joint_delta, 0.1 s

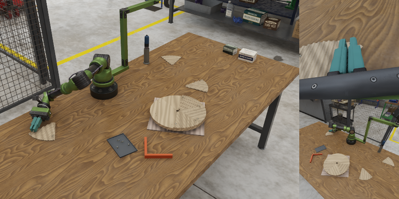R joints 56 78 -57 120 113 125 4, 17 -499 27, 51 -82 -27, -85 -53 0, 6. Camera 1272 -1065 1079, -53 63 -57, 76 65 2

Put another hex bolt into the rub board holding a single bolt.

R502500499499499500501498
